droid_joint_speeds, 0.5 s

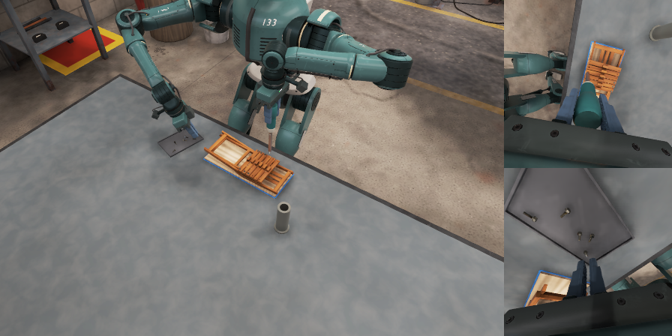R joints 87 38 -110 103 -75 60 104, 381 -92 794, -24 29 -93, -72 -69 -3, 7. L joints 117 59 -101 131 -72 90 -20, 327 209 992, -1 0 -100, 100 1 -1, 34. Torso joints 339. Base. Camera 1038 621 1704, -53 -37 -76, -57 82 0

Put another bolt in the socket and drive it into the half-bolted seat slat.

[-0.06, -0.03, -0.02, -0.04, -0.04, -0.05, 0.00, 0.92, -0.08, -0.01, -0.04, 0.03, -0.10, -0.06, 0.02, 1.00, 0.000, 0.000, 0.000, 0.000]
